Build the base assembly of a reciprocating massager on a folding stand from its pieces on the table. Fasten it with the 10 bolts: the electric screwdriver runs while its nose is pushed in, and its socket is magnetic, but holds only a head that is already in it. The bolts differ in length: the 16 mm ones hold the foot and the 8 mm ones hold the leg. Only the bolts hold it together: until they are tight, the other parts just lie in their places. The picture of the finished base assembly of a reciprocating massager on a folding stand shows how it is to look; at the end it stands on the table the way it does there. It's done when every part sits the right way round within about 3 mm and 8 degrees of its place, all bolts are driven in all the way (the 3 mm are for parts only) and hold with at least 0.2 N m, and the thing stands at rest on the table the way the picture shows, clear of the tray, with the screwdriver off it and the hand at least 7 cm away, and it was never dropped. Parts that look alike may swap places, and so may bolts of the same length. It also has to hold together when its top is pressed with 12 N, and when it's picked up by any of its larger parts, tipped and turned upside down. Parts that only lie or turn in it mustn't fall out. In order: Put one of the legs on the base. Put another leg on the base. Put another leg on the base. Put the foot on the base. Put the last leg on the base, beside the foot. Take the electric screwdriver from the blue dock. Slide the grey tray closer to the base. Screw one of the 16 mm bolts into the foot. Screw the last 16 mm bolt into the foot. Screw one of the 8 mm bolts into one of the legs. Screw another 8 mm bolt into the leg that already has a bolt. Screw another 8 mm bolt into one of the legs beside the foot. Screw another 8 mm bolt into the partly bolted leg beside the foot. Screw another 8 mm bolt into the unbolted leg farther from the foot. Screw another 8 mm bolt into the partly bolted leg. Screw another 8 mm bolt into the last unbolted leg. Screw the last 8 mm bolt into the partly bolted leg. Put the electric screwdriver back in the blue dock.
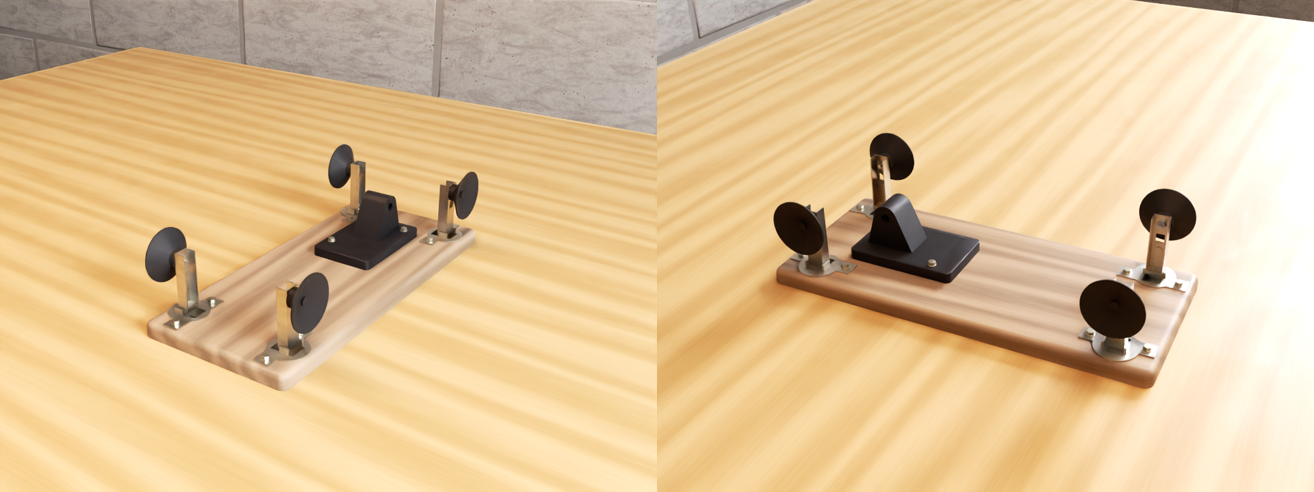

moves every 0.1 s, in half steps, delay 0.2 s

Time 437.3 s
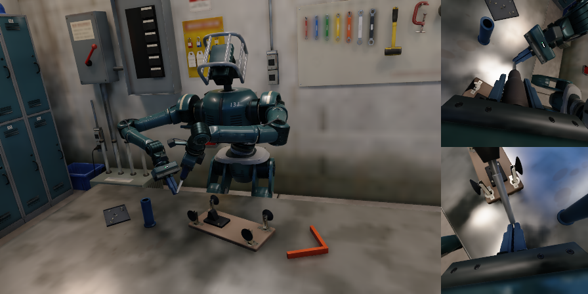C519 R440648552539579453423500436002e373596638 L454618535460580545533467589036e545588538

hold
hold
hold
hold
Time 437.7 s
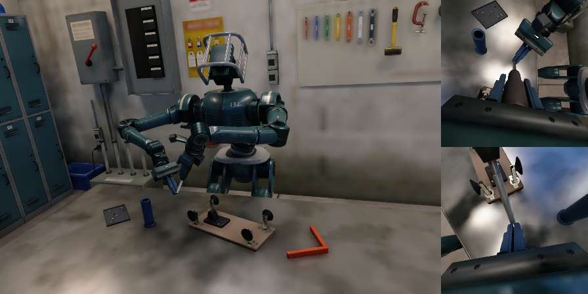C519 R439648552539579453423500436002e373596638 L454618535461580545550478584036e544589538

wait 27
R500502500500500500514
R500502500500500500508
hold
hold
hold
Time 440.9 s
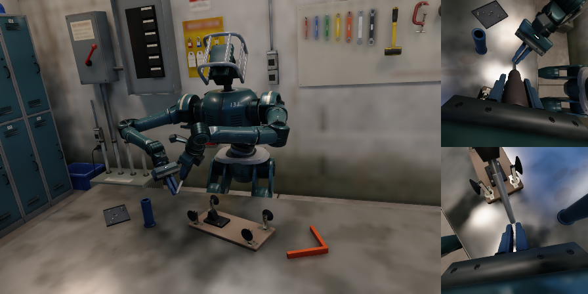C519 R439649552539579453423500436010e373596638 L454618535461580544550478584036e544589538

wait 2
R495496504498498501500 L505492496
R485494508500496503500 L511486491500498497500
R467496508501490510500 L526478478499494493500
R444498506500480518500 L542474463495488488500
R422506502501468528500 L557470447491484481500
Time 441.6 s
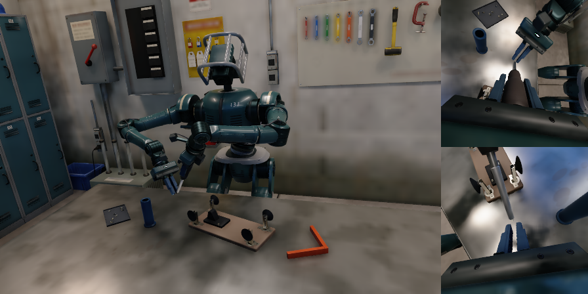C519 R438648553539579453424499435010e372596639 L455617534461581544549478584036e545588538

R405514501502458536500 L563470439490480477500
R397518498505450539500 L569476434489478475500
R397518495506446537500 L574486430488476474500
R398516496508446536500 L577494427487476477500e524466503
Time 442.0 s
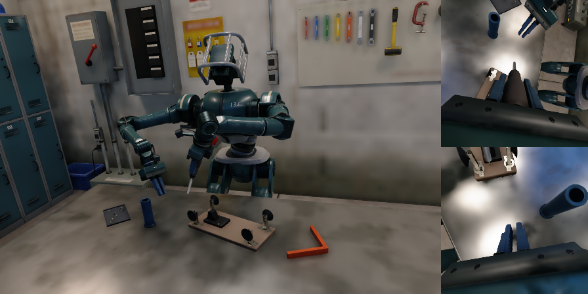C519 R422650554532587462442486420010e372593642 L467611524468588535536477590036e550581538

R395514499509446535500e503490479 L577500427487476477500
R394516497511444530500 L574500427486474478500
R393518493512444529500 L571500432484474479500
R396522493515444526500 L572508434484474479500
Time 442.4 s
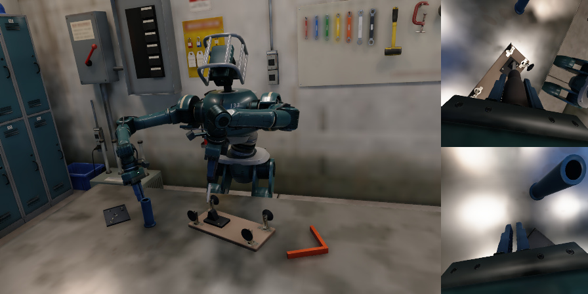C519 R399654553519596478484481403010e372592638 L484609508480595522514481597036e555574539

R400522492515444524500 L574516432483476480500
R420524493513456518500 L563530442484478485500
R442526498509468513500 L553542451487482488500
R469522501505482509500 L535552467492488491500
